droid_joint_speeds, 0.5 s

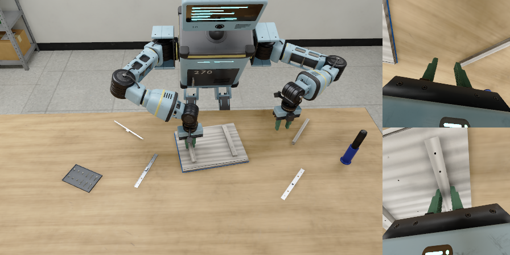R joints 127 33 -112 113 -93 71 70, 453 -131 788, 0 0 -100, 15 -99 0, 21. L joints 111 67 -79 126 87 -93 -113, 420 304 865, 1 0 -100, -16 99 0, 41. Torso joints 348. Base. Camera 1352 -167 1871, -68 3 -73, 4 100 0

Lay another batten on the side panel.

[0.00, 0.00, 0.00, 0.01, -0.01, 0.00, 0.02, 1.00, 0.00, 0.00, 0.00, 0.00, 0.00, 0.00, 0.00, 0.63, 0.000, 0.000, 0.000, 0.000]
